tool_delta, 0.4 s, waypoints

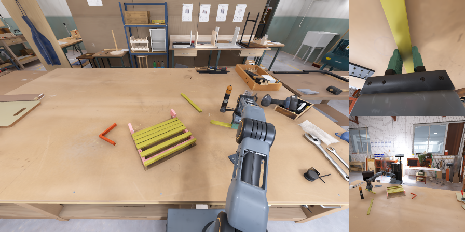R 399 586 598, 0 100 0, 32 0 95, 26. Base. Camera 1383, 0 65 76, 100 0 0

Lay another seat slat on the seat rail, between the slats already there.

R608412423500500478474 B500500500
